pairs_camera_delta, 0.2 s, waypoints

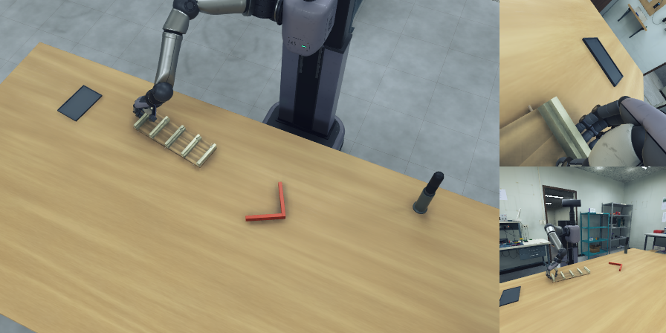R -388 -184 1928, 1 53 85, -92 -34 22, 29, tips 13 18 105, 18 59 105, 3 59 105, -11 59 102. Base. Camera 1552, -1 -53 -85

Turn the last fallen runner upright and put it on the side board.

position x=+0 y=+0 z=+0 grip=+5 thumb thumb_x=+0 thumb_y=-4 thumb_z=+0 index index_x=+0 index_y=+0 index_z=+0 middle middle_x=+0 middle_y=+1 middle_z=+0 ring ring_x=+0 ring_y=+2 ring_z=+0 | base forward=+0 left=+0 turn_left=+0.0
